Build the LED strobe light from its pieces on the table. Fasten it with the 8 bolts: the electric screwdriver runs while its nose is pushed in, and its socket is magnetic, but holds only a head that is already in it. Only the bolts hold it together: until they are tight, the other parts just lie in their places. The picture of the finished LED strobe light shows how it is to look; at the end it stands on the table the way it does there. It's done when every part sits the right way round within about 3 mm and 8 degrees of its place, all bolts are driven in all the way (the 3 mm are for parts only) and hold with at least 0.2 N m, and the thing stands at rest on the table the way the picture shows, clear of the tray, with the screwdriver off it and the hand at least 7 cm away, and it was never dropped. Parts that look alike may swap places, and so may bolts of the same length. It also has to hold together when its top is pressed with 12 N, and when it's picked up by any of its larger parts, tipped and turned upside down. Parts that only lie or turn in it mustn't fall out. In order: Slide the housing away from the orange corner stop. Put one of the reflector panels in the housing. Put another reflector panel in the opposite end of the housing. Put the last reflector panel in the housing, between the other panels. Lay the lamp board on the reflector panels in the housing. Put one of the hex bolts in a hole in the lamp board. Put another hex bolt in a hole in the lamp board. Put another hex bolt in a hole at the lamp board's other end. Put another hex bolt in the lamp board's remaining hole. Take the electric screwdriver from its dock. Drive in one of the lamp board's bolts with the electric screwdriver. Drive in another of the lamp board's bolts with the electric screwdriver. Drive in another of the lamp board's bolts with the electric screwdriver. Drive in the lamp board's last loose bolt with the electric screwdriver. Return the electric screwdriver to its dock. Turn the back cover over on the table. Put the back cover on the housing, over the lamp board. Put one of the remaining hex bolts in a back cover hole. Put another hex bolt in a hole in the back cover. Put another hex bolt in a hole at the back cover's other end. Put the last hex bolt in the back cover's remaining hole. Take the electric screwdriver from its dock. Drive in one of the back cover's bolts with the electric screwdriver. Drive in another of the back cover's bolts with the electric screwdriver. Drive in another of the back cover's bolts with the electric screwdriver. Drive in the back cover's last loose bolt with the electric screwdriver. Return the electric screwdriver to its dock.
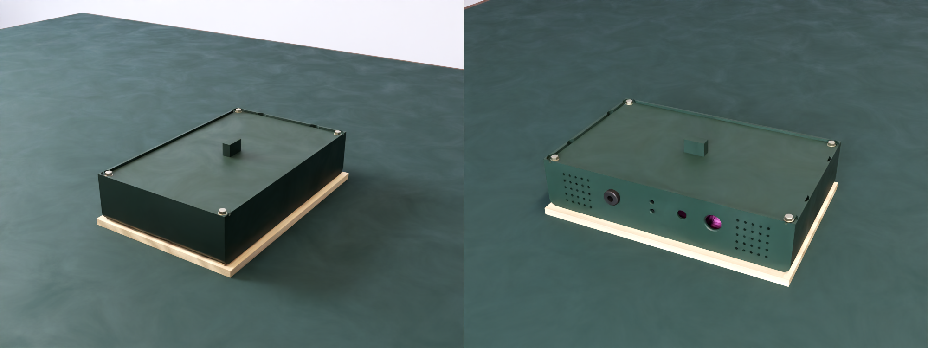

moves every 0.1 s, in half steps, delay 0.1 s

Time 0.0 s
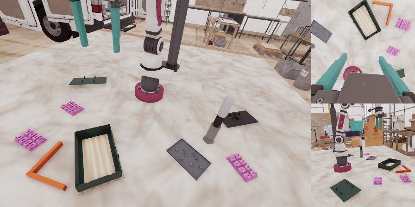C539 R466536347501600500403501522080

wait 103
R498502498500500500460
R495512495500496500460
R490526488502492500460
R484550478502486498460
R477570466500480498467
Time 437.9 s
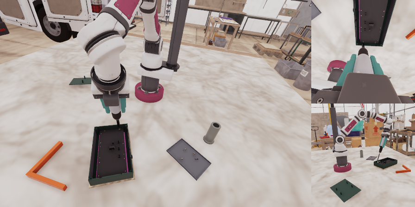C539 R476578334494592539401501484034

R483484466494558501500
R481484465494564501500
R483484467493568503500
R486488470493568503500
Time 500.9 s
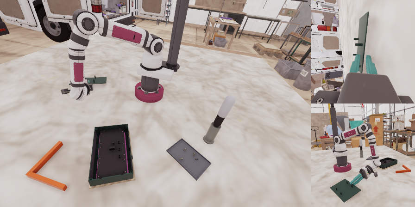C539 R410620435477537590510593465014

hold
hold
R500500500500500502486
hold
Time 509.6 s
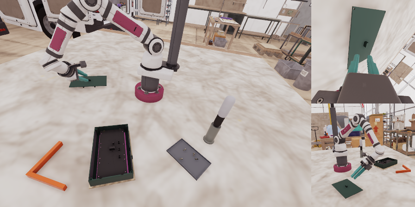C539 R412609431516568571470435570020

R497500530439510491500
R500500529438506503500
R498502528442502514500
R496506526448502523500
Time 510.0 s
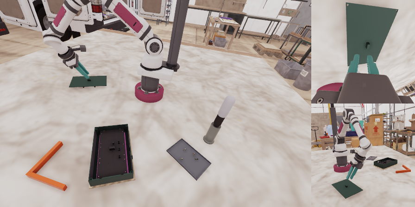C539 R411609438527590534471474592020

R493506523459502528500
R492502519471500530500
R491500514482500527500
R492500508490500518500
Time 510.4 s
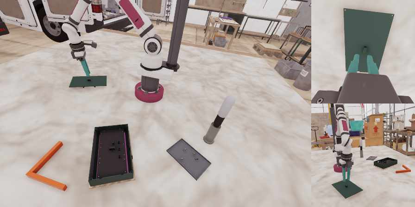C539 R410609442509600504474498597020

R493500505496500509500
hold
hold
hold
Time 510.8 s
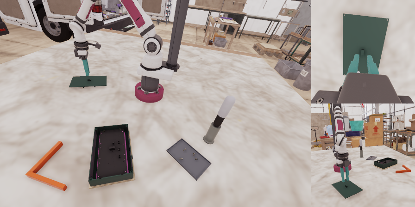C539 R408609444500600500474501597020

hold
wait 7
R502508500
R502516498
R502526498
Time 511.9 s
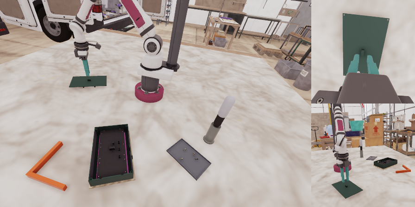C539 R409611444500600500474500597020

R502534498
R502536500
R502532500
R502522498500502500500
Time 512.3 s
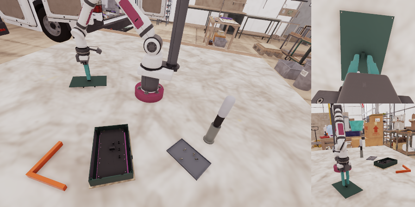C539 R409617444501600500474501597020

R500516498
R498510498
R496506499
R498504500
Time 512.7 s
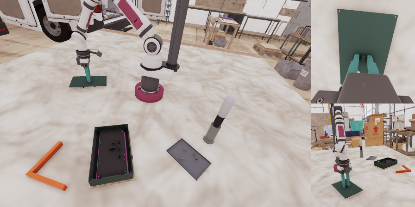C539 R409620443501600500475501597020

hold
hold
R500500500500500500480
hold
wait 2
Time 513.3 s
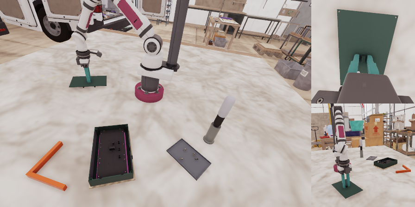C539 R409621443501600500475501597013

hold
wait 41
R500494500
R499488494500498502500
R500482482500492502500
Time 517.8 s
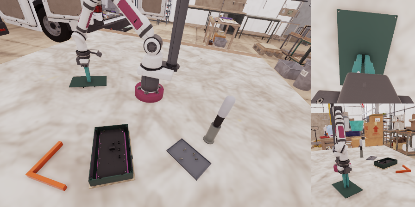C539 R409620443501600500475501597007

R504476464500486500500
R505470442500478500500
R507470422500472500500
R514472407498468498500
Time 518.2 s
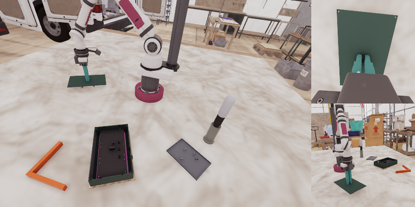C539 R409615434499600500463500593007

R520474400498466498500
R525476397498464500500
R529478398496464499500
R531478398496464499500
